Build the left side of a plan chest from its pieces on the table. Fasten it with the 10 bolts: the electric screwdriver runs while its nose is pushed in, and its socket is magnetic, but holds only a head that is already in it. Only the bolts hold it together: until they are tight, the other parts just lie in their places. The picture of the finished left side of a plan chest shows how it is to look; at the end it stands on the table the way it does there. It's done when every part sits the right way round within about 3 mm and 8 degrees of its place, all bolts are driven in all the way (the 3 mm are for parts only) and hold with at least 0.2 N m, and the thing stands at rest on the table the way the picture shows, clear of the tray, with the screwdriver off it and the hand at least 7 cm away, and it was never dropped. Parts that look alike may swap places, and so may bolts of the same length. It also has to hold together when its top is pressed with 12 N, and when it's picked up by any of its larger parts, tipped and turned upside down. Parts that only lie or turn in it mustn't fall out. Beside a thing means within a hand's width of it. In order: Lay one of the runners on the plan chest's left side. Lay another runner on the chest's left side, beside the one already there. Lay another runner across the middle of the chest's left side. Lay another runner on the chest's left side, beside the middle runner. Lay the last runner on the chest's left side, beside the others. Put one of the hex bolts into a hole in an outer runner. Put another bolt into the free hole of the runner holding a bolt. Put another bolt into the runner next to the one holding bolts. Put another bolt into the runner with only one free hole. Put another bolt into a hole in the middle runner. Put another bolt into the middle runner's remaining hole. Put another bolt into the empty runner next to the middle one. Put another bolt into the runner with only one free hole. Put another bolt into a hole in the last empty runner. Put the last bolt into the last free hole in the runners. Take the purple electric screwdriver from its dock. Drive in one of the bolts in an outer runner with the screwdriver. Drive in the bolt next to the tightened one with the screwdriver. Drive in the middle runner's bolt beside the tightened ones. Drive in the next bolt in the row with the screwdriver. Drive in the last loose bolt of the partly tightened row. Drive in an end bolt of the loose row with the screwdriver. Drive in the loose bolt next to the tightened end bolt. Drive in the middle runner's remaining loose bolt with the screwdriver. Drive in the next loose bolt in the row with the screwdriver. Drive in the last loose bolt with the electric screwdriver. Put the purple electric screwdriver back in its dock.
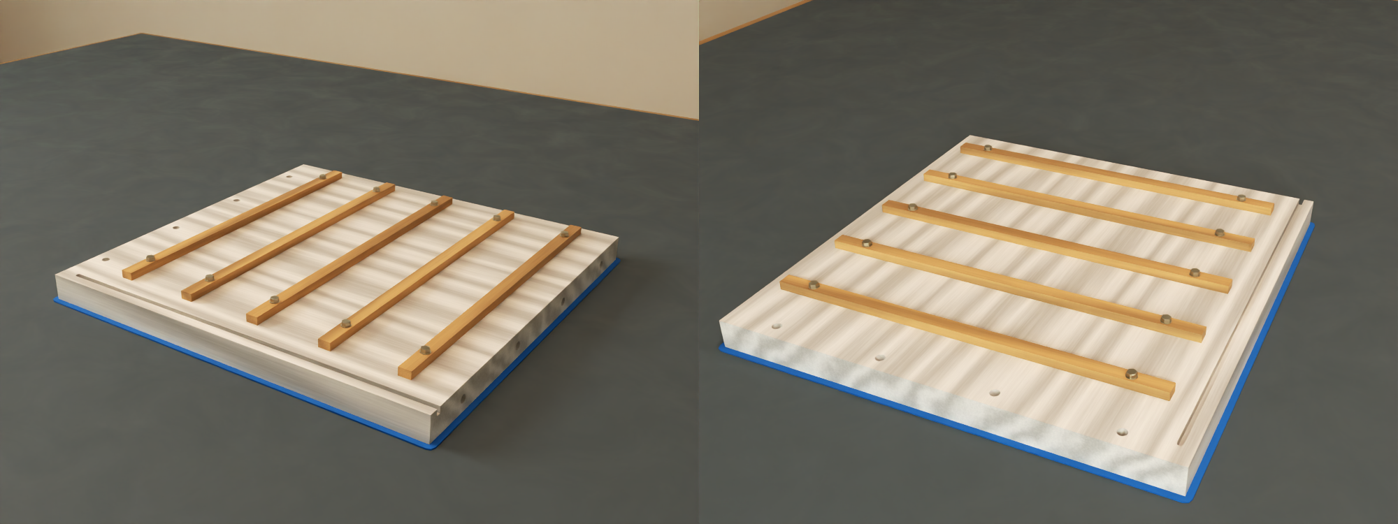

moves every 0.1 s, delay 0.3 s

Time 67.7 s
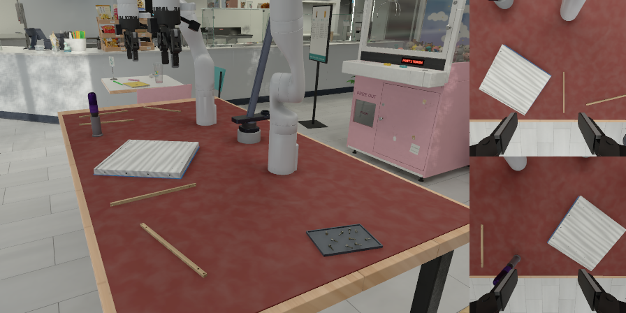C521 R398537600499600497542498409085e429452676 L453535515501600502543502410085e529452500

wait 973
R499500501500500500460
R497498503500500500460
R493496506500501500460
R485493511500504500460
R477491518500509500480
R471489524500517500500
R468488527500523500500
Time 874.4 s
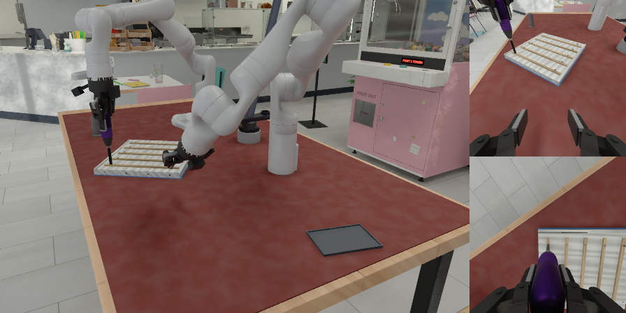C521 R399582529502600500515500599034e429491599 L463596482462563568589504545060e548493445

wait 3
R501507501
R501504501
R501501501
R501500500
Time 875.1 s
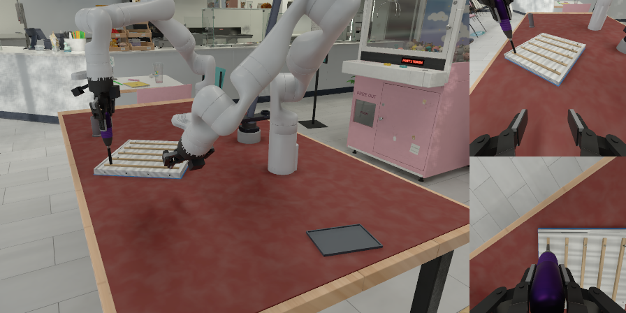C521 R399582529502600500515500599034e429491599 L463596482462563568589504545060e548493445

R500499500
R500497500
R500494500
R501491500
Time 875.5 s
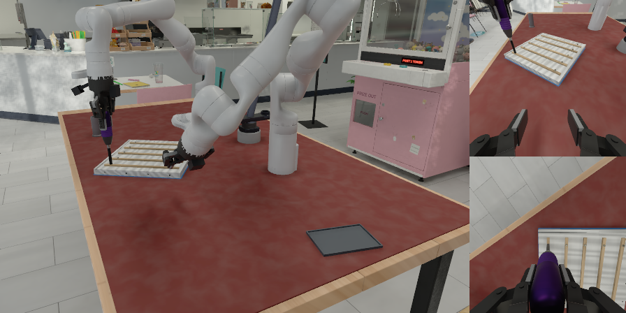C521 R399581529501600499515501599034e429490600 L463596482462563568589504545060e548493445

R502488500
R504489499
R513494498
R524494497
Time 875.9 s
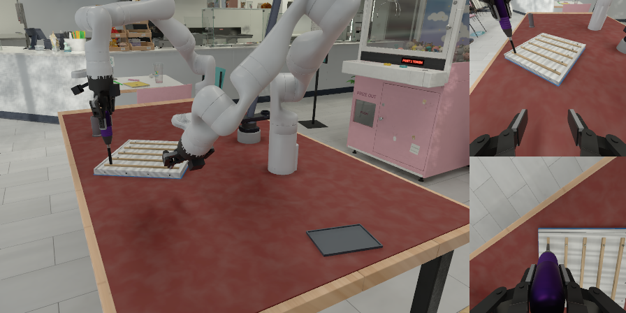C521 R399579529502600499515501599034e430489600 L463596482462563568589504545060e548493445

R536493495
R542495495
R548497495501500500500
R551497495
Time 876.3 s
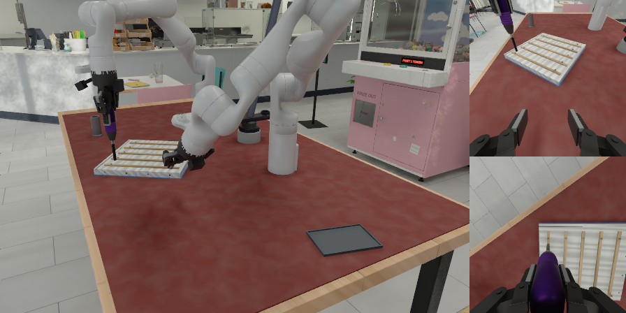C521 R406576528502600499515501599034e435486601 L463596482462563568589504545060e548493445

R551498494501500500500
R549500494
R548501495
R546501496501500499500
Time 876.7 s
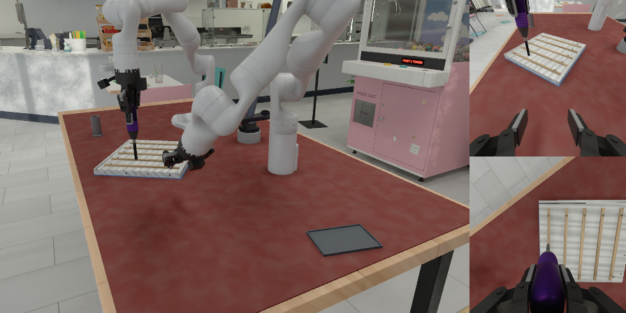C521 R427575525502600500515500599034e447483600 L463596482462563568589504545060e548493445

R539500497
R528500498
R517500498
R508500499
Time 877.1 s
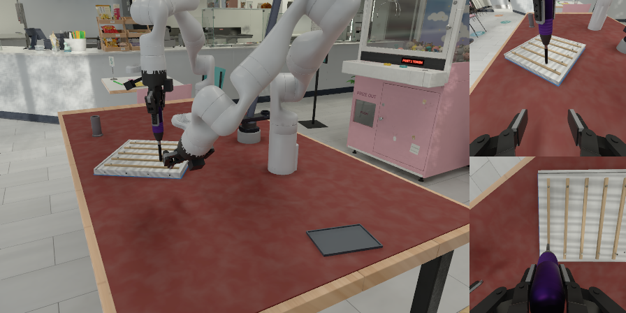C521 R447575523502600501515498599034e456482599 L463596482462563568589504545060e548493445

R503500500
R501500500
hold
hold
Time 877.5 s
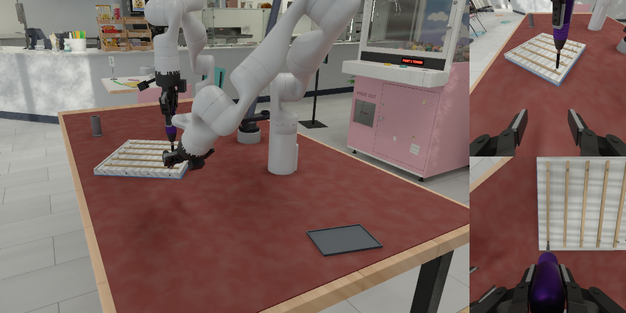C521 R454576523502600501515498599034e458482599 L463596482462563568589504545060e548493445

hold
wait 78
R498500500500500501500
R497501501
R496502501
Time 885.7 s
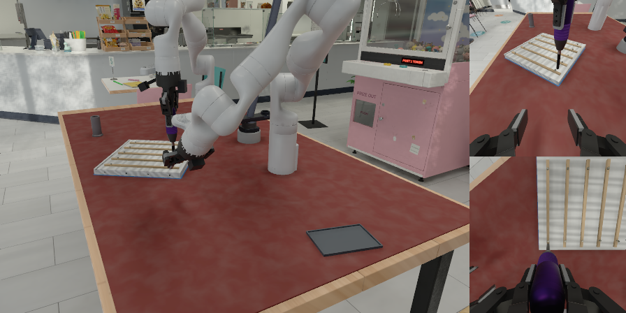C521 R454576523503600501515498599034e458482599 L463596482462563568589504545060e548493445

R496503501
R496502500
R499502500
hold
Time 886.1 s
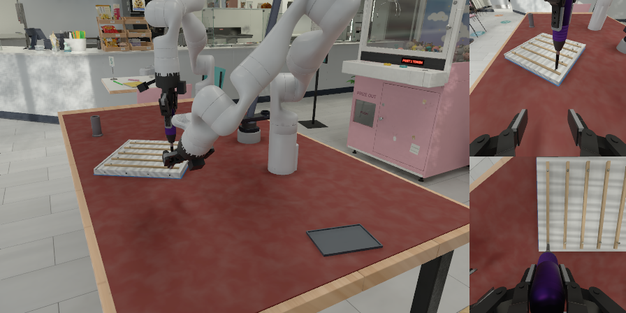C521 R452577523502600501515498599034e458482599 L463596482462563568589504545060e548493445

R501500500
hold
hold
hold
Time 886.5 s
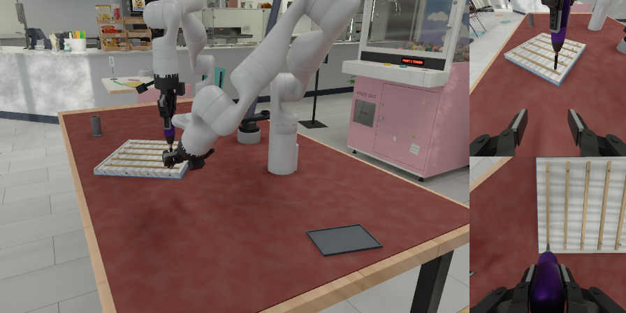C521 R452578523502600501515498599034e458483599 L463596482462563568589504545060e548493445

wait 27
R500499501499500501500
hold
hold
hold
hold
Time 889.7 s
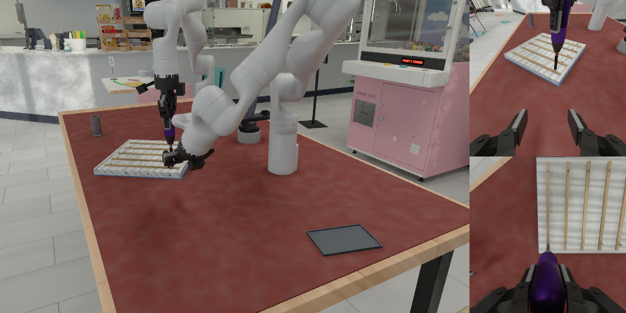C521 R452578523501600501515499599034e459482599 L463596482462563568589504545060e548493445

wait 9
R501499500
hold
hold
hold
hold
